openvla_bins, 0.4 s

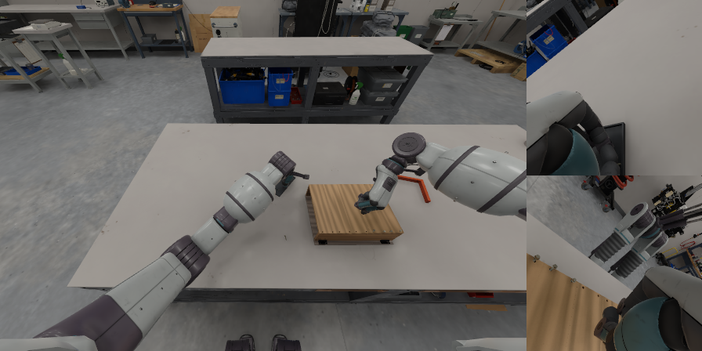R 349 111 664, -38 47 80, -41 69 -60, 0, tips 47 79 127, 30 52 80, 8 50 81. L 117 43 891, -1 71 71, -25 68 -68, 0, tips 25 -50 132, 28 -66 134, 9 -55 82. Base. Head 0 50. Camera 712, 0 -64 -77

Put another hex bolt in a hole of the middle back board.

128 128 128 128 128 128 0 128 128 128 128 128 128 128 128 128 128 121 121 131 119 136 0 128 128 128 128 128 128 128 128 128 128 128 128 128 128
